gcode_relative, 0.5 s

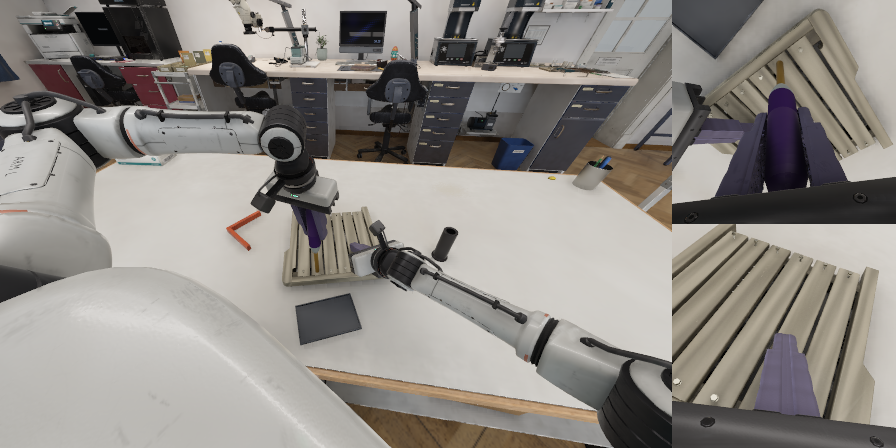R 524 288 804, 40 71 -58, 87 -49 0, 0. L 406 329 935, 24 6 -97, -27 96 -1, 30. Base. Head 38 42. Camera 134 51 1307, 58 46 -67, 62 -78 0

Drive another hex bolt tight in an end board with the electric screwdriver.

T1 G91 G1 X0.4 Y0.3 Z-0.1 A0.0 B0.0 C0.0 S1.1
T2 G91 G1 X0.0 Y0.0 Z0.0 A0.0 B0.0 C0.0 S19.9
